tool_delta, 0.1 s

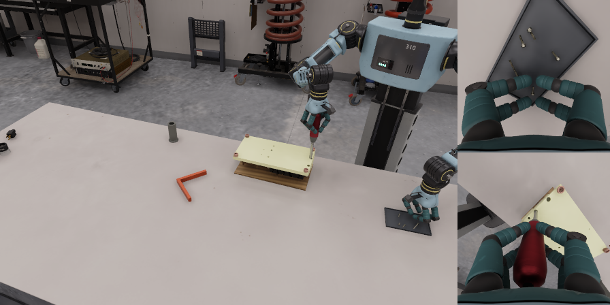R 330 697 1114, 4 100 -1, -91 4 -42, 7, tips 19 -12 128, 19 11 127, -19 11 128, -19 -11 128. L 675 914 857, -3 100 -1, -31 0 95, 4, tips 19 10 109, 19 -10 109, -19 -10 109, -19 10 109. Base. Camera 929, 0 59 81, 100 0 0

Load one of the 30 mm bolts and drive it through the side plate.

R501500501500500500493t499505499i503491496m503492497r503511495 L500500500500500500499t500500500i500500500m500500500r500501500 B500500500
